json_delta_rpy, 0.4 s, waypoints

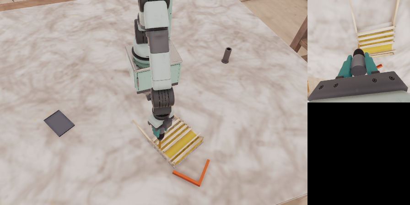R 435 -104 196, -1 0 -100, -41 91 0, 36. Camera 901 -280 1010, -59 19 -78, 30 95 0

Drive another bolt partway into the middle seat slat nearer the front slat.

{"arm": {"position": {"x": 0.1, "y": 0.0, "z": -7.1}, "rotation": {"roll": 0.1, "pitch": -0.2, "yaw": -0.1}, "grip": 0.00}}
